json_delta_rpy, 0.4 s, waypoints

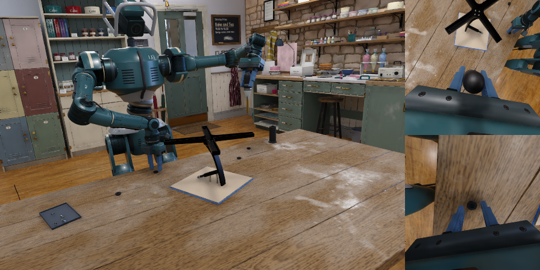R 267 -29 26, 0 0 -100, 87 50 0, 38. L 424 390 375, 12 -42 -90, -96 -29 0, 34. Base. Camera 1445 -425 515, -84 47 -27, 50 86 -6

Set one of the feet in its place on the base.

{"right": {"position": {"x": -0.5, "y": -1.3, "z": -10.9}}, "left": {"position": {"x": -0.3, "y": 0.0, "z": 0.9}, "grip": 0.00}, "base": {"forward": 0.0, "left": 0.1, "turn_left": 0.0}}
